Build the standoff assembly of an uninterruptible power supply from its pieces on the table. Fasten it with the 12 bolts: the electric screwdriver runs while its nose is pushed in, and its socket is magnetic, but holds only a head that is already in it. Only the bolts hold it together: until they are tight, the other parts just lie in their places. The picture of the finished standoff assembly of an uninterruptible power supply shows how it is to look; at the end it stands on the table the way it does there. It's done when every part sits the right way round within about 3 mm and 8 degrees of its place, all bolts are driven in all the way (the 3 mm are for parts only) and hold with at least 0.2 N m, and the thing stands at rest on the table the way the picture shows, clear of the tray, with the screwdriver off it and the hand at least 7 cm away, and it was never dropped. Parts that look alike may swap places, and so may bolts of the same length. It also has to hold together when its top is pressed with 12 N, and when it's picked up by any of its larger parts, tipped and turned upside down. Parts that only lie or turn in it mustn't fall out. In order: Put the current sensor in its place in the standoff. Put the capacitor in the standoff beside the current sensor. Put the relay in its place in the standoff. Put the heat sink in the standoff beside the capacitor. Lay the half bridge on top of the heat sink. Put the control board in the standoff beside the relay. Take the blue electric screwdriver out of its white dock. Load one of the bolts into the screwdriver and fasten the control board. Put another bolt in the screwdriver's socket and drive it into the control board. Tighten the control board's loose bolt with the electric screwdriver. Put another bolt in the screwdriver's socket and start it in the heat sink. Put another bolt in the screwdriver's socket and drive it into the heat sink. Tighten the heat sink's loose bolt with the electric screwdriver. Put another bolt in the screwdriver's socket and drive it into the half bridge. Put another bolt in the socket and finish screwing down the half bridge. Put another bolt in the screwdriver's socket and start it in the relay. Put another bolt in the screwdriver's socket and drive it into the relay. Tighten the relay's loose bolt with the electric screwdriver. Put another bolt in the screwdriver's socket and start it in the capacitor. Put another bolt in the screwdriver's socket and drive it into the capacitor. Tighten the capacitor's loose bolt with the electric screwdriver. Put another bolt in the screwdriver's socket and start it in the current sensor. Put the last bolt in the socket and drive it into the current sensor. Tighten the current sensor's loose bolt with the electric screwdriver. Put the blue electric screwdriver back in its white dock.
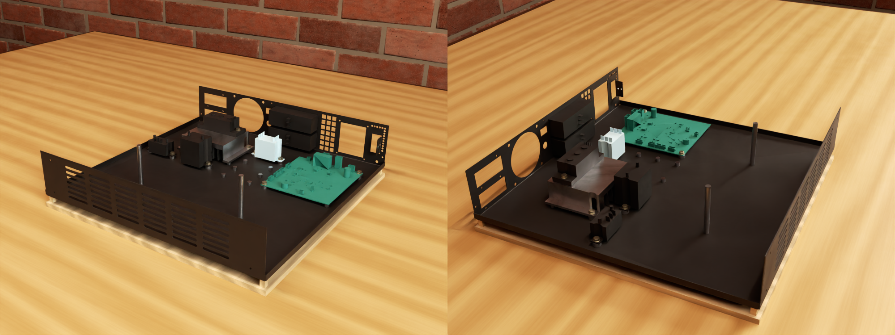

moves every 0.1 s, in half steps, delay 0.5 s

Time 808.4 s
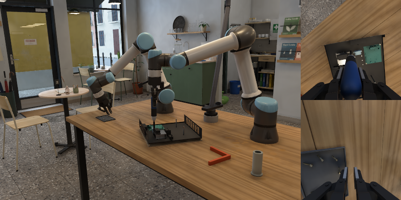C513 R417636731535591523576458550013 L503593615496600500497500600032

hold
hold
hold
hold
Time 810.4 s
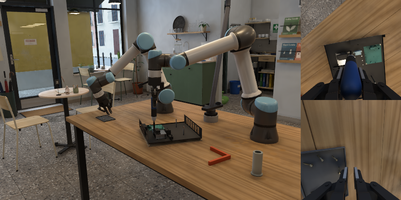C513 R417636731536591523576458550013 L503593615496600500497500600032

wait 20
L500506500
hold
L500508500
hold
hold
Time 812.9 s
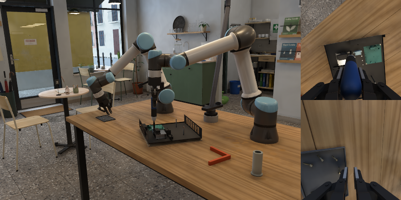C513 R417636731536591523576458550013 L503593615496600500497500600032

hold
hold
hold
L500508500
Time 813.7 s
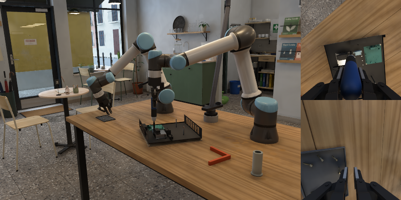C513 R417636731535591523576458550013 L503594615496600500497500600032

hold
hold
hold
hold
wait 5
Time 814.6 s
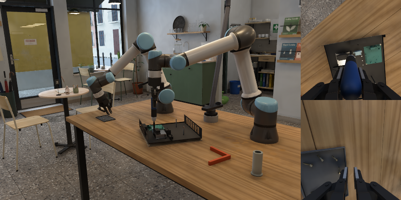C513 R417636731536591523576458550013 L503594615496600500497500600032

hold
hold
hold
hold
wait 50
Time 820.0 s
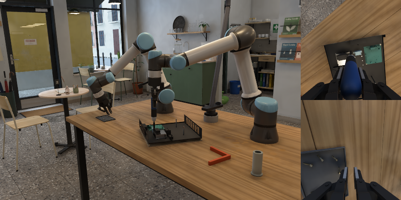C513 R417636731535591523576458550013 L503594615496600500497500600032

hold
hold
hold
hold
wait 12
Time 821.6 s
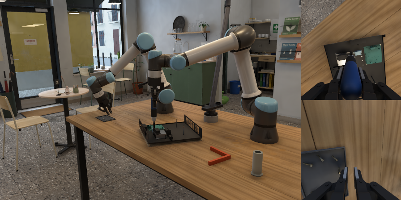C513 R417636731535591523576458550013 L503594615496600500497500600032

hold
hold
hold
hold
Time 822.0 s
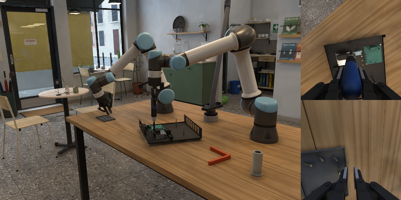C513 R417636731535591523576458550013 L503594615496600500497500600032

hold
hold
hold
hold
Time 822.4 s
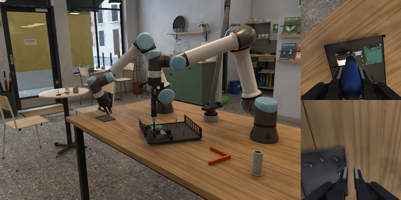C513 R417636731536591523576458550013 L503594615496600500497500600032

hold
hold
hold
hold
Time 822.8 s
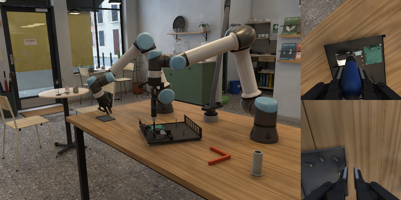C513 R417636731535591523576458550013 L503594615496600500497500600032

hold
hold
hold
hold
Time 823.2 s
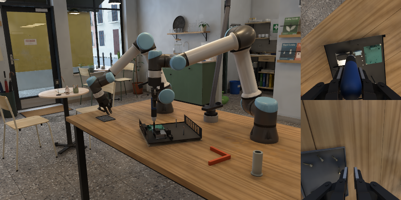C513 R417636731535591523576458550013 L503594615496600500497500600032

hold
hold
hold
hold
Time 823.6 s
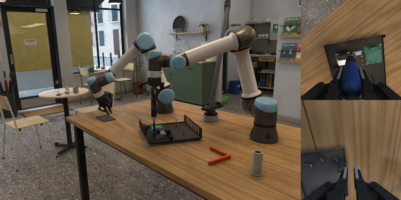C513 R417636731535591523576458550013 L503594615496600500497500600032

hold
hold
hold
hold
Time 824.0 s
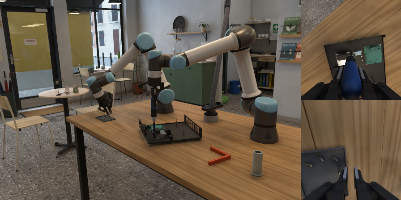C513 R417636731535591523576458550013 L503594615496600500497500600032

hold
hold
hold
hold
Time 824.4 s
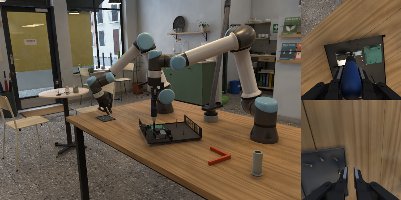C513 R417636731536591523576458550013 L503594615496600500497500600032

hold
hold
hold
hold
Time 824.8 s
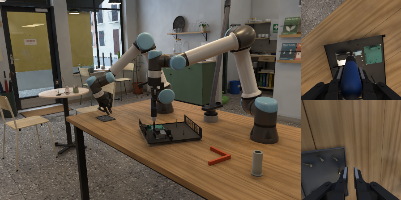C513 R417636731535591523576458550013 L503594615496600500497500600032

hold
hold
hold
hold
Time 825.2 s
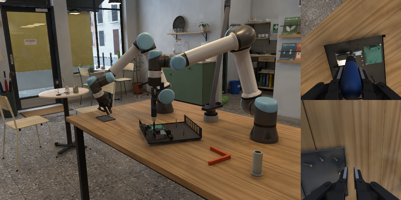C513 R417636731535591523576458550013 L503594615496600500497500600032

hold
hold
hold
hold
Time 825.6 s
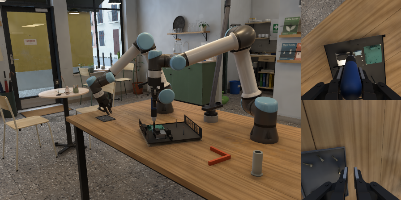C513 R417636731535591523576458550013 L503594615496600500497500600032

R500502500 L500504500
R500506500 L500498500
R498510501 L500490500
R500510500 L500482500
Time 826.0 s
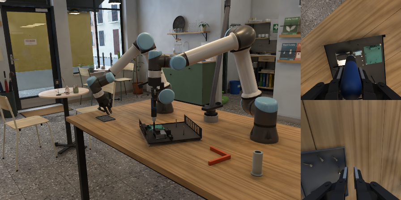C513 R417636731535591523576458550013 L503594615496600500497500600032

R500508500 L501470502
R500506500 L501458502
R499504498 L501456497
R494502496 L509456490
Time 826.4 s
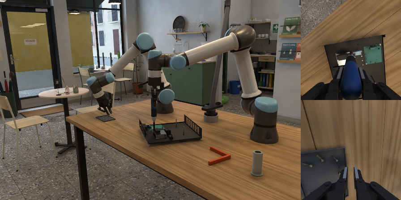C513 R417636731535591523576458550013 L503593615496600500497500600032

R489502493 L520462478
R489502493 L530468464
R491500493 L540478452
R488500491 L547490445
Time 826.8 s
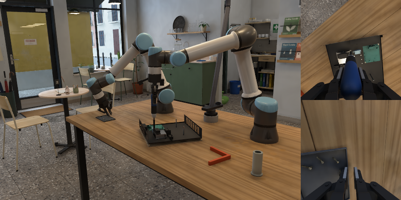C513 R417638731536591523576458550013 L504588616496600500497500600032

R489502493 L547504445499500498500
L539516454
R500500500 L527524469
R503496501 L514532485
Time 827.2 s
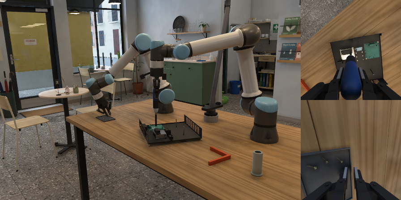C513 R415639730536591523576458549013 L508580611496600500497500600032

R503492501 L506536494
R501490502499504503500 L502534499
R498490501499508509500 L501526502
R496494499496518518500 L501516502
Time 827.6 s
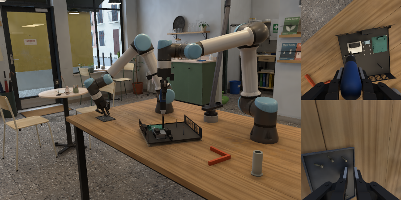C513 R414639729536591523576458550012 L517580600496600500497500600032

R493498498493526528500 L498508501
R493502498492530530500
R492504501490532531500
R491504499488532532500
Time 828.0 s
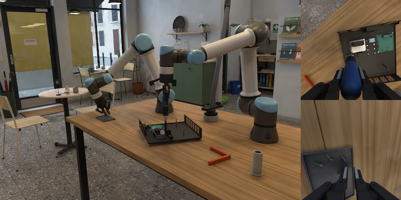C513 R414637729535591522577459549013 L519588597496600500497500600032

R493504498487530528500
R495504498488524521500
R496502499492516513500
R498500501496508508500
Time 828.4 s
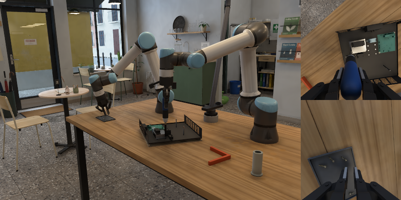C513 R413637728521597513590475535013 L519591598497600500497500600032

R500500500
hold
hold
hold
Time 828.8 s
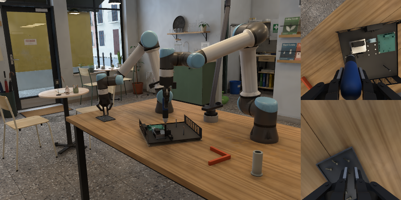C513 R411637728503600501599497515013 L519591598496600500497500600032

hold
hold
hold
hold
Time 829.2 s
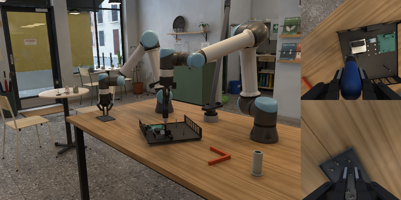C513 R411638728500600500599500512013 L519591598496600500497500600032

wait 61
R500500500500500500496
R498504501500498500500 L501500502
R498506501 L499502504
R500506500500498500500 L499504503
R500506500 L501504502
L503502503
L501500504
L497500503
L496500499
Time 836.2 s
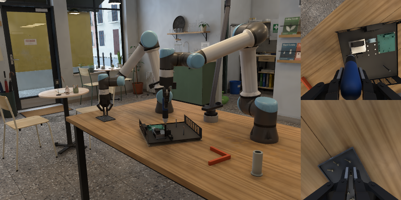C513 R410638728500600500599500513008 L519591598496600500497500600032

L499500498
L503500497
L502502499
L500504500
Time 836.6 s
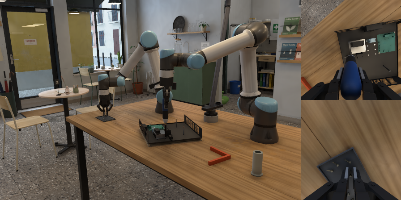C513 R410639728500600500599500514008 L519592599496600500497500600032

L500504500
L500506500
L500508500
L500508500
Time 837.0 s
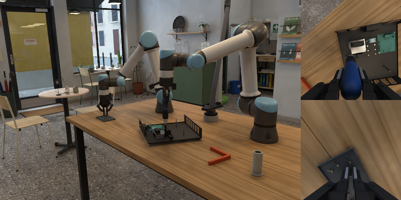C513 R410639728500600500599500514008 L519592598496600500497500600032

L500508500
hold
hold
hold
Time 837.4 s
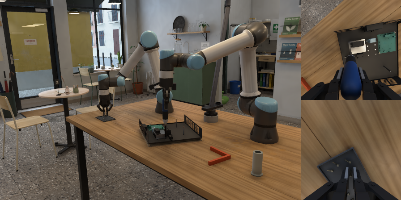C513 R410639728500600500599500514008 L519593599496600500497500600032

L501508502
hold
hold
hold
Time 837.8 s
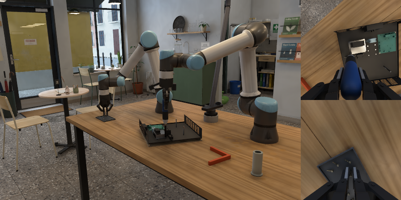C513 R410639728500600500599500514008 L519593599497600500497500600032

hold
L500508500
hold
hold
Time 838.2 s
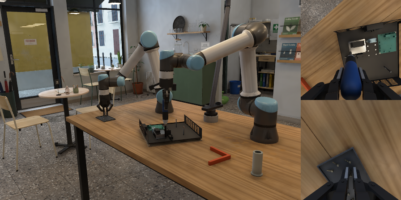C513 R410639728500600500599500514008 L519593599496600500497500600032

hold
hold
hold
L499506498
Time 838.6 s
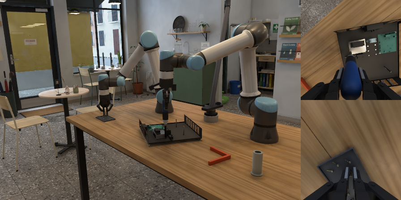C513 R410639728500600500599500514008 L519594599496600500497500600032

hold
hold
hold
hold
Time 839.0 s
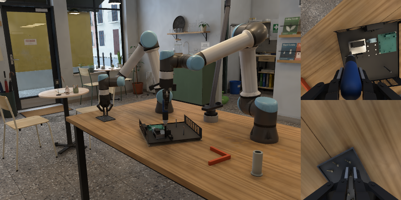C513 R410639728500600500599500514008 L519594599496600500497500600032

hold
hold
hold
hold
